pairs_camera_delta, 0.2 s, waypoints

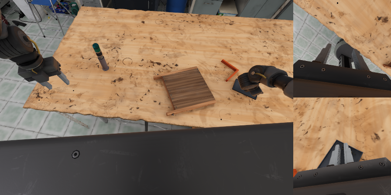R 689 -50 787, 77 17 61, 14 89 -43, 11. L -373 -58 530, 0 44 90, 95 -29 15, 60. Base. Camera 720, 0 -44 -90

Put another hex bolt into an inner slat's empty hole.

R: position x=+8 y=+1 z=+6 rotation rx=+0.2 ry=-0.5 rz=-0.3 | L: position x=+0 y=+1 z=+0 | base forward=+0 left=+0 turn_left=+0.0
